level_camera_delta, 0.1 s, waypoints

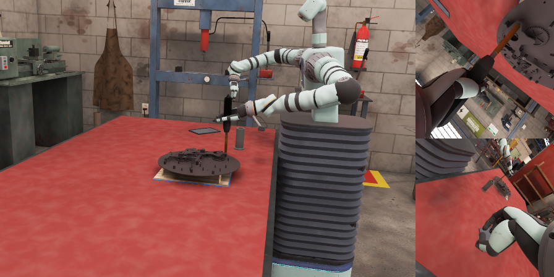R 165 349 2220, 0 100 0, -17 0 -99, 1, tips 15 29 90, 15 50 92, 6 37 62. L 53 301 1484, -86 13 -49, 46 -23 -86, 0, tips 20 -58 97, 17 -61 105, 4 -33 103. Base. Camera 501, 1 25 97, 100 -5 0

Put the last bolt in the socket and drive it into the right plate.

R501500500500499502500t500500501i501499499m500500500 L501499501501500500500t502485488i500513496m500503498 B500499500
